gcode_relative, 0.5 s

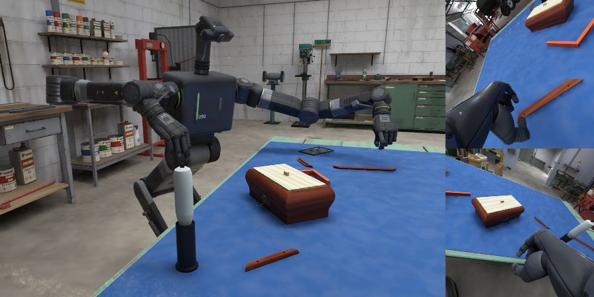R 389 -330 147, -5 25 -97, 98 18 -1, 7, tips 15 31 124, 15 63 126, 6 43 74, -10 40 66, -21 39 59. L 623 436 80, 0 0 -100, -63 78 0, 19, tips 17 -23 106, 17 -71 107, 6 -44 74, -10 -40 66, -22 -39 60. Base. Camera 1207 -856 401, -75 62 -24, 64 76 -1

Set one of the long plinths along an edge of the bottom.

T1 G91 G1 X0.0 Y0.0 Z0.0 A0.0 B0.0 C0.0 S6.9
T2 G91 G1 X-21.9 Y-37.7 Z-50.0 A-1.9 B-1.5 C0.4 S19.4
